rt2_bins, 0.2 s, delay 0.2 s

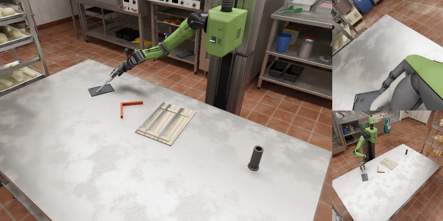R 505 -510 83, 82 -25 -52, -48 -78 -39, 21, tips 15 17 124, 24 53 125, 6 54 126, -10 43 56. Base. Camera 1399 643 845, -63 -50 -59, -62 78 0

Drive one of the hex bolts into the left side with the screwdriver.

0 129 128 130 127 129 129 239 128 128 128 128 128 128 128 128 128 128 128 128 128 128 128
